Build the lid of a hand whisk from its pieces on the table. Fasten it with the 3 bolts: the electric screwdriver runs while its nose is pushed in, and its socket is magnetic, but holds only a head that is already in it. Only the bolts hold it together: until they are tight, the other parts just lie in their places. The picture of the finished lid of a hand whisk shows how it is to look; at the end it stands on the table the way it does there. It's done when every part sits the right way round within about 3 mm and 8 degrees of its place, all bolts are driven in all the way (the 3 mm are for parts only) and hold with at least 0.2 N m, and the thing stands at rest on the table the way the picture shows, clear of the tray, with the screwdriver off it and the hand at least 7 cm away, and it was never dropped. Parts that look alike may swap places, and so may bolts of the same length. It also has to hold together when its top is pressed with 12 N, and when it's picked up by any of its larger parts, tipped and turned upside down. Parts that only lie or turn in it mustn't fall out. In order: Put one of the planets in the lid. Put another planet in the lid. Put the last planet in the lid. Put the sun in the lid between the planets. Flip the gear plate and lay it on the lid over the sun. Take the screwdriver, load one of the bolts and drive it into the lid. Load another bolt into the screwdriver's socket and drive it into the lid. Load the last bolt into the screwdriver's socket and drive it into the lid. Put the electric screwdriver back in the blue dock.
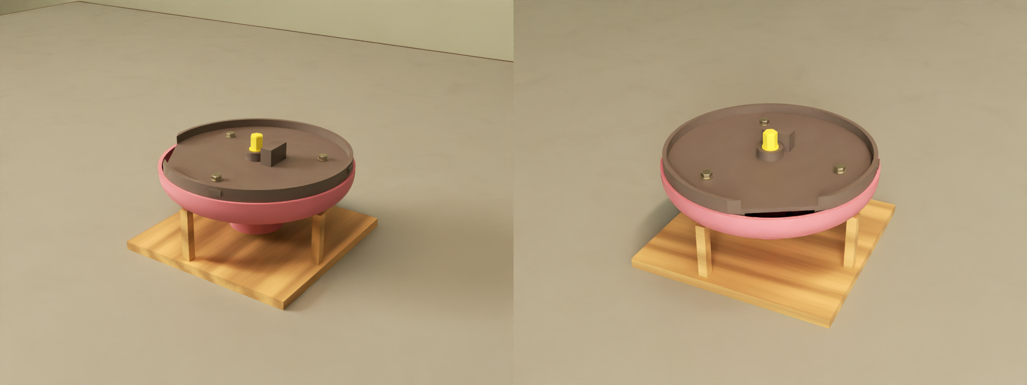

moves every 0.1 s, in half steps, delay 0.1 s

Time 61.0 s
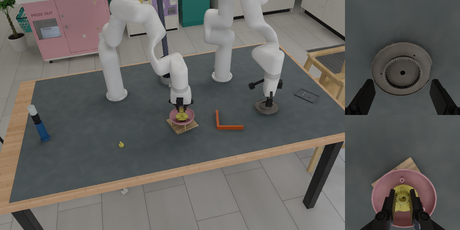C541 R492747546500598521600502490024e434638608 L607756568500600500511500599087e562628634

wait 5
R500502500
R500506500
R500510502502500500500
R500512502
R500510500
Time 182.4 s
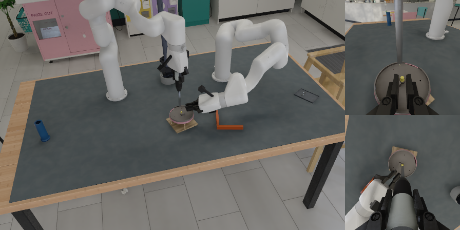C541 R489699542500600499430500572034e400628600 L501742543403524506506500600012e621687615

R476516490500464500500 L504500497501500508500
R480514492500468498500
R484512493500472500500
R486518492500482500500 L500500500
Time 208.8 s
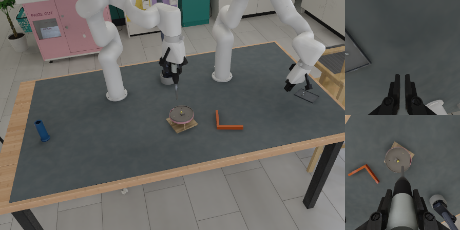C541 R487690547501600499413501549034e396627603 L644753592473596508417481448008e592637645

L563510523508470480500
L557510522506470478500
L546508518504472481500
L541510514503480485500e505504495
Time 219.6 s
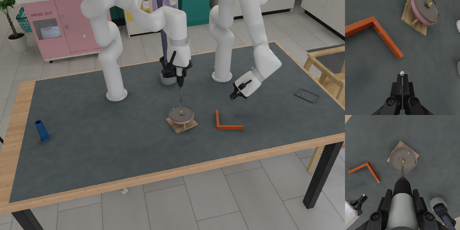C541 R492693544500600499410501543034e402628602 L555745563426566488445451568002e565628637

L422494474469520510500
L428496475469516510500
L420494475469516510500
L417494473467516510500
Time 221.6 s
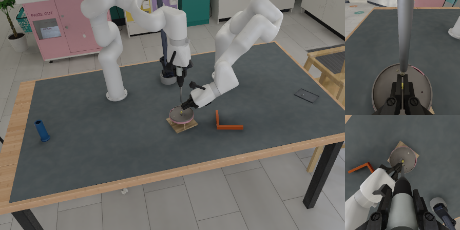C541 R492693544500600499410501543034e402628602 L495742545411541480478500598002e596649614

hold
L500500500
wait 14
R500500500
R497506496
R497514494
R497516494
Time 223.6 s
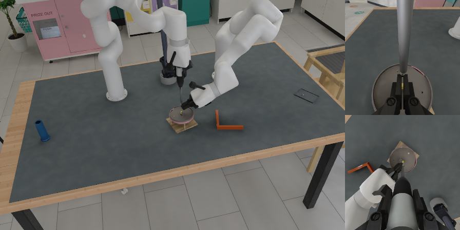C541 R492695544500600499410501543034e402628602 L495742545411541480478500598002e596649614

R498512498
R498506500
R498502500500498500500
R500502500500484500500 L500498500
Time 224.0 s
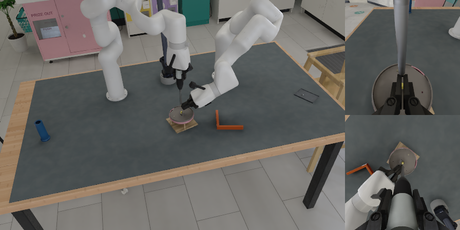C541 R492696543500600499409501543034e402628602 L495742545411541480478500598002e596649614

R500502500500470500500
R500500502500464500500
R500500502500464500500
R500500502500462500500
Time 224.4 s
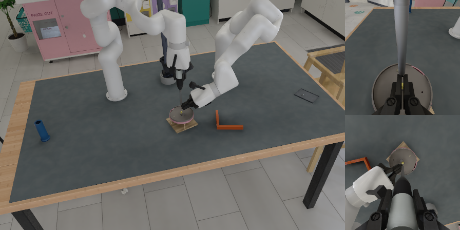C541 R492696544501600499402501520034e402628602 L495742545411542480478500598002e596649614

R498502500500462500500
R498502500500462500500
R498502500500462500500
R498502500500462500500
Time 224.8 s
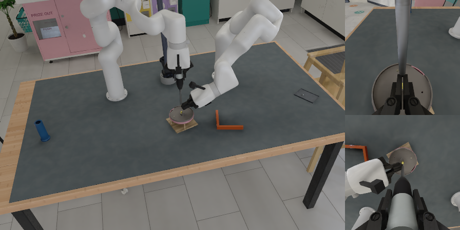C541 R491696544501600499400501491034e401628602 L495742545411542480478500598002e596649614

R500502500500462500500
R500502498500462500500
R500504498500462500500
R500504500500462500500
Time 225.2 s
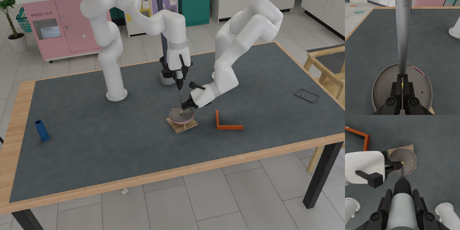C541 R491697544501600500407501464034e401628602 L495742545411542480478500598002e596649614

R502502500498464500500
R502502502498462500500
R500502500500462500500
R500502500500462500500
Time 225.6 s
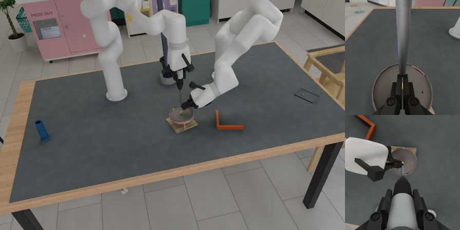C541 R492697544501600500420500440034e402628602 L495742545411542480478500598002e596649614

R498502500500464500500
R498502500500462500500
R498502500500462500500
R500502498500462500500
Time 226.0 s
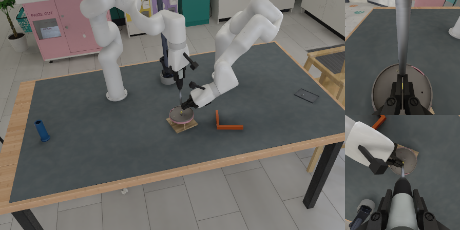C541 R491697544501600500440501420034e401628602 L495742545411542480478500598002e596649614

R502502498500466500500
R502502498500480500500
hold
hold
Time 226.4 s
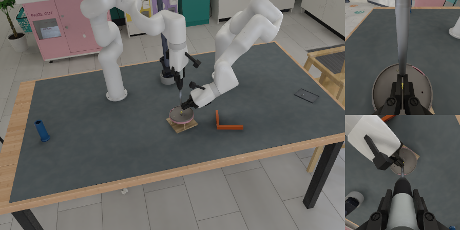C541 R492697543501600500454501411034e402628602 L495742544411542480478500598002e596649614

R500502500498500500500 L500498500
hold
hold
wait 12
R500500500500504500500
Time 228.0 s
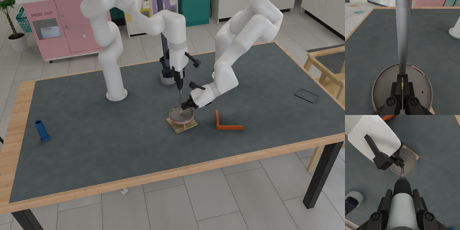C541 R492697544501600500454500411034e402628602 L495742544411542480478500598002e596649614

R500500500500518500500
R500500500500534500500
R500500500500542500500
R500500500500542500500
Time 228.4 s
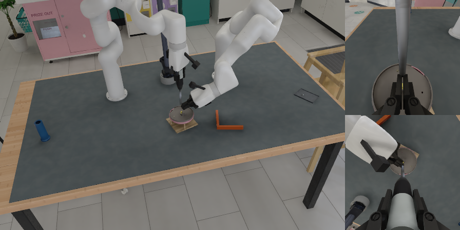C541 R492697544501600500437501422034e402628602 L495742545411541480478500598002e596649614

R500500502500540500500
R500500502500540500500
R500500500500540500500
R500500498500542500500
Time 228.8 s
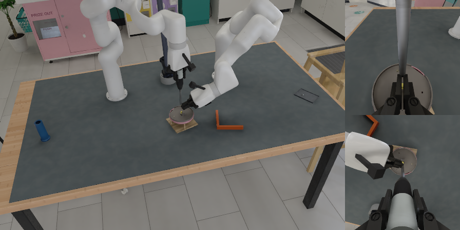C541 R492697544501600499417500444034e402628602 L495742545411541480478500598002e596649614

R500500498500542500500
R502500498500542500500
R502500498500542500500
R502500500500542500500
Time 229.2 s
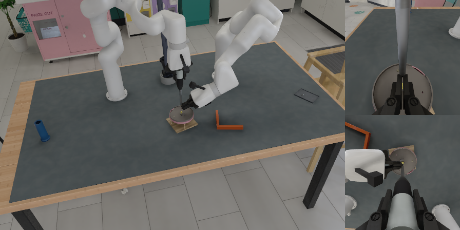C541 R492697543501600500404501473034e402628602 L495742544411542480478500598002e596649614

R500500502498540500500
R500500502498540500500
R500500500500542500500
R500500498500542500500
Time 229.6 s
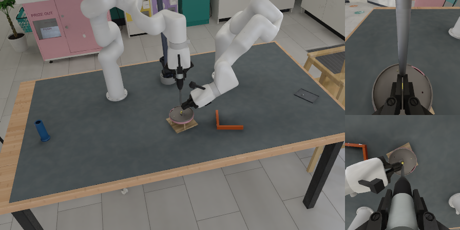C541 R492697544500600499400500503034e402628602 L495742544411541480478500598002e596649614

R500498500500540500500
R498498500500540500500
R498498498500542500500
R500498498500538500500
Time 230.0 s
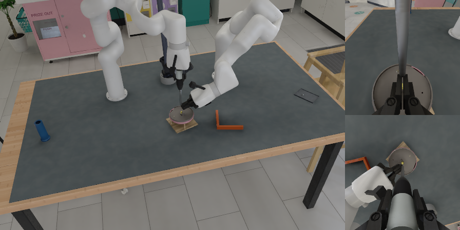C541 R491697544501600500406501533034e402628602 L495742544411541480478500598002e596649614

R500496498500524502500
hold
hold
R500498500498500500500
hold
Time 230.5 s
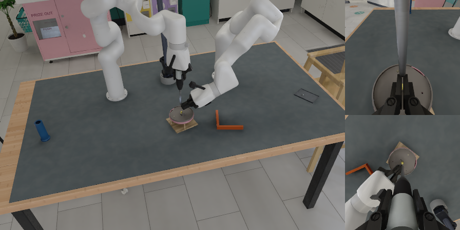C541 R491697543500600500410500543034e402628602 L495742544411541480478500598002e596649614

hold
hold
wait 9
L500502500500502500514
L500502500500502500506
